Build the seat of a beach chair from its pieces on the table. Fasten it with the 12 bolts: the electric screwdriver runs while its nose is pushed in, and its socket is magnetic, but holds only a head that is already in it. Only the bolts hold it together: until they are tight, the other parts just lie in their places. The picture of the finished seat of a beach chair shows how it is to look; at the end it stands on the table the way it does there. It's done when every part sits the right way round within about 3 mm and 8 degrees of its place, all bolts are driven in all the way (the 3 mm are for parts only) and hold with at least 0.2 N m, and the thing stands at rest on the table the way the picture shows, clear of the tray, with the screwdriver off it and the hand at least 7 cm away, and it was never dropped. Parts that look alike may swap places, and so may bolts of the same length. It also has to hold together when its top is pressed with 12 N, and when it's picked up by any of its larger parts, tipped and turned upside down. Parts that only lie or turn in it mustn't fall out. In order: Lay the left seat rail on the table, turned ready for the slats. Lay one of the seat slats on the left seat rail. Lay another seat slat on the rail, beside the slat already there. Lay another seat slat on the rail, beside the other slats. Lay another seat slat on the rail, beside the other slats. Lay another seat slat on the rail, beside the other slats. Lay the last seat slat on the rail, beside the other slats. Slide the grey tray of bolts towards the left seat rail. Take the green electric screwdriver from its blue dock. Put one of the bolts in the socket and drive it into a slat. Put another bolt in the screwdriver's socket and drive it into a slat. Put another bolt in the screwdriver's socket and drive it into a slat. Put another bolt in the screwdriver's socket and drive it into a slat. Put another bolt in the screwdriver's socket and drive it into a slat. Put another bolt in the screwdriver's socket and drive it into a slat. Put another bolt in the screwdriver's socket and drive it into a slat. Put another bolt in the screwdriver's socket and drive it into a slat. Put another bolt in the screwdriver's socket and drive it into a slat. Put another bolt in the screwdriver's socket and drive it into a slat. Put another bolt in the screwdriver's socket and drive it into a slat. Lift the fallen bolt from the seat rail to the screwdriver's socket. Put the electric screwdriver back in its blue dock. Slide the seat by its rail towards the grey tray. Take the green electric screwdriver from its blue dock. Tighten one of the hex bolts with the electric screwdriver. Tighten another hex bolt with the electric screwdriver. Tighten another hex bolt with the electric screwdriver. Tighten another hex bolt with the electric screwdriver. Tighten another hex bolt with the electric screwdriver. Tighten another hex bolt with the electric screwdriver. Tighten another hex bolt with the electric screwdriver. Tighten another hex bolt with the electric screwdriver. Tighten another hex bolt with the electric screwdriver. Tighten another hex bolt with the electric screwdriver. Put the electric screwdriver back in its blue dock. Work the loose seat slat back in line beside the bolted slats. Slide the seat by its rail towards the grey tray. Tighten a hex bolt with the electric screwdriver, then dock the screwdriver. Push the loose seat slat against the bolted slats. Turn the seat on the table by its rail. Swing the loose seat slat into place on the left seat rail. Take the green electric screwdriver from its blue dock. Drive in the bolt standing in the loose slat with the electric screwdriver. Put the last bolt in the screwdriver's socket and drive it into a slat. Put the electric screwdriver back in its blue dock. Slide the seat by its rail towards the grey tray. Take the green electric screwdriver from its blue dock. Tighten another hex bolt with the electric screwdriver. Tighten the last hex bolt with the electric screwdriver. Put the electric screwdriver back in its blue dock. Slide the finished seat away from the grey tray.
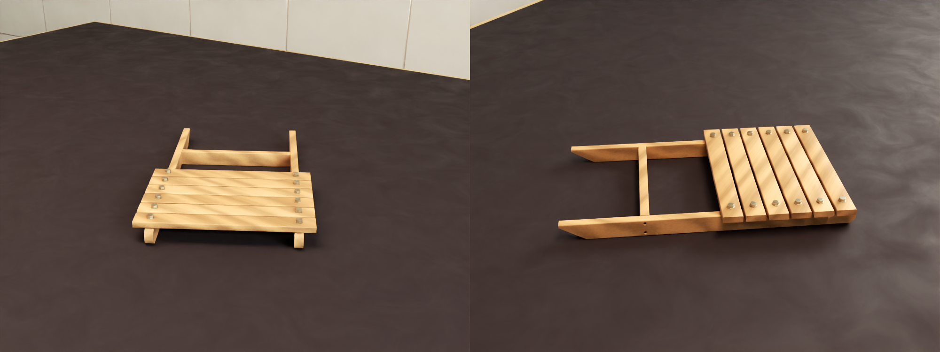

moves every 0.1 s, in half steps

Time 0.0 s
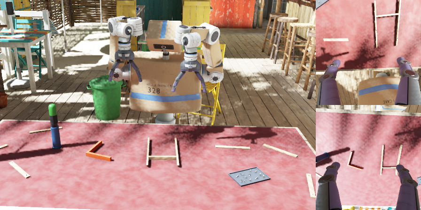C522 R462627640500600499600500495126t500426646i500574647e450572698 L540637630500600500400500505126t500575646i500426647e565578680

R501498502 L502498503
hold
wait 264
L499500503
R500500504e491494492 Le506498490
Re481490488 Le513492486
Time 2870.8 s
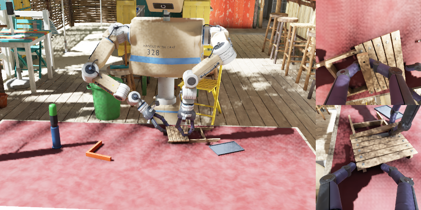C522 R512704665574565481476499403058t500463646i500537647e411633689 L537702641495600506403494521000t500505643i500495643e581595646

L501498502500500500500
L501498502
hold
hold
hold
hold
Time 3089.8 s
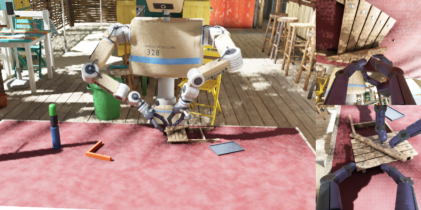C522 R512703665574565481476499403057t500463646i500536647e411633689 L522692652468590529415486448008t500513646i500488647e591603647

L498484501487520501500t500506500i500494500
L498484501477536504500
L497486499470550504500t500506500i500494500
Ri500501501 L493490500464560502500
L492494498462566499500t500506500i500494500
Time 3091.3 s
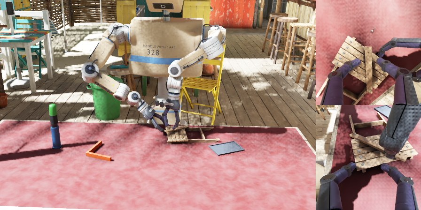C522 R512703665574565481476499403058t500463646i500537647e411633689 L519693649491599492433500575036t500527646i500474647e566589647

L501498502500500500500
hold
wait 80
R495492503
R487484505
R481478507
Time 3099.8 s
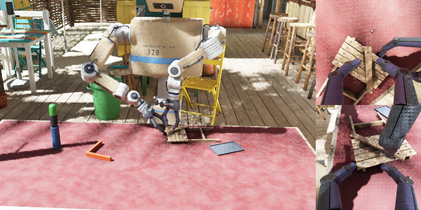C522 R511703665574565481476499403058t500463646i500537647e409632689 L519693649491599492433500575036t500527646i500474647e566589647

R479478508 Lt500498500i500501500
R485484506 L504504502
R495492503 L504512502t500497500i500503500
L504516502t500496499i500505499
L502518503t500499500i500502500
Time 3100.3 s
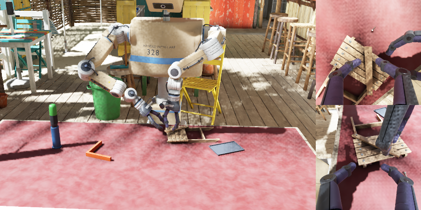C522 R507699666574565481476499403058t500463646i500537647e406630690 L519696649491599492434500575031t500524646i500476647e566591647

L502518503
L501516502500502500500t500501500
L501510502
hold
hold
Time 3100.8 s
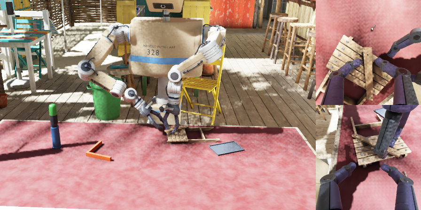C522 R507699666574565481476499403058t500463646i500537647e406630690 L519700650491599492434500575030t500524646i500477647e565594648

L503498501
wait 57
Lt500498500i500502500
L501496502t500497499i500505499
L501494502t500496499i500506498
Lt500496499i500507498
hold
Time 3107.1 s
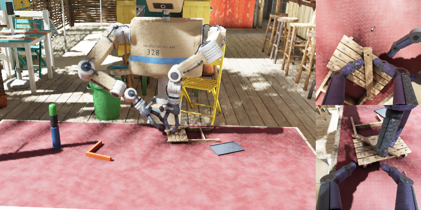C522 R507699666574565481476499403058t500463646i500537647e406630690 L519699649491599492434500575019t500519645i500484645e565593648

Lt500497500
Li500503500
Lt500498500
Lt500498500i500503500
Lt500497499i500504499
hold
Lt500497499
hold
hold
Li500504499
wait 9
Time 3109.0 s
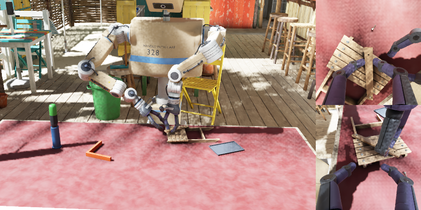C522 R507699666574565481476499403058t500463646i500537647e406630690 L519699649491599492434500575015t500517645i500486645e565593648

hold
hold
hold
hold
hold
hold
hold
hold
hold
hold
hold
hold
hold
hold
hold
hold
hold
Li500505499
hold
hold
hold
Lt500496499
Li500505498
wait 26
Lt500497500
hold
hold
hold
hold
L503498501500496500500
